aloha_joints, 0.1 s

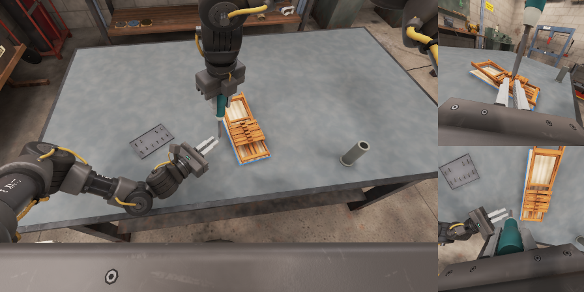R joints 111 -1 -111 91 -68 20 -32, 509 -4 259, 2 0 -100, 57 -82 1, 35. L joints 51 27 -124 101 61 -16 -134, 494 19 99, 71 -71 -4, -71 -71 1, 10. Torso joints 755. Base. Head 0 58. Camera 119 0 677, 53 0 -85, 0 -100 0
[0.883, 0.470, -2.164, 1.756, 1.071, -0.282, -2.333, 0.09, 1.946, -0.018, -1.937, 1.591, -1.187, 0.353, -0.561, 0.31, 0.755, 0.000, 0.000, 0.000, -0.002, 1.012]

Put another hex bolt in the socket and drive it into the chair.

[0.903, 0.582, -2.134, 1.893, 0.955, -0.351, -2.244, 0.14, 1.949, -0.017, -1.934, 1.592, -1.189, 0.355, -0.560, 0.00, 0.754, 0.000, 0.000, 0.000, -0.002, 1.013]
